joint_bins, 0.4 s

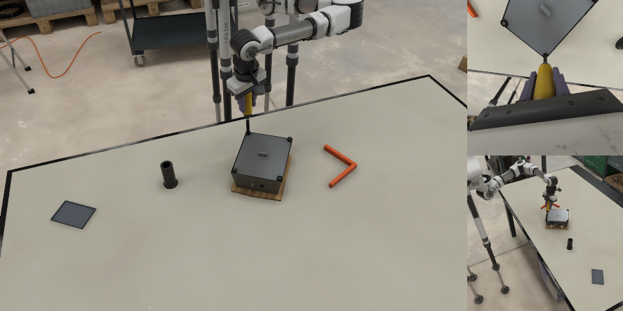R joints -22 101 86 101 72 96 80, 648 -239 227, -12 6 -99, 33 -94 -9, 30. Torso joints 640. Base. Camera 1526 -526 954, -67 18 -72, 30 95 -4

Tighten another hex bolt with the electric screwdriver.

123 129 125 138 132 123 124 47 128 128 128 128
